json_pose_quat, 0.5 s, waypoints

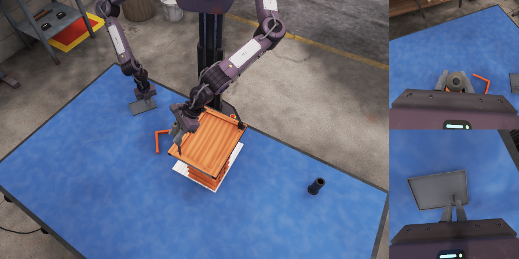R 334 -277 37, 0 1 -100, -56 83 0, 10. L 700 12 341, 38 -45 -81, -77 -64 0, 29. Base. Camera 1208 247 1186, -54 -16 -83, -23 97 -4
{"right": {"position": [0.334, -0.277, 0.037], "rotation": [0.001, -0.291, 0.957, 0.003], "gripper": 0.010}, "left": {"position": [0.700, 0.012, 0.341], "rotation": [0.131, 0.862, -0.402, 0.281], "gripper": 0.029}, "base": [0.000, 0.000, 0.000]}

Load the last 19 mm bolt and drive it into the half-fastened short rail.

{"right": {"position": [0.334, -0.277, 0.038]}, "left": {"position": [0.701, 0.011, 0.342], "gripper": 0.000}}
